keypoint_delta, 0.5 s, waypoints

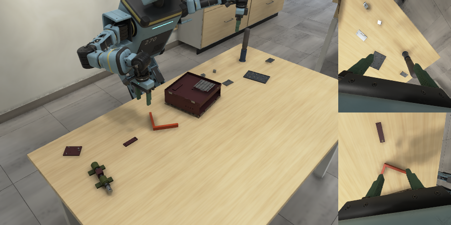R -126 837 1156, 0 100 0, -73 0 68, 60. L 432 723 1789, 0 100 0, 28 0 96, 110. Base. Camera 1768, 0 62 78, 100 0 0

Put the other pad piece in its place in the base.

R435614382496500494505500503
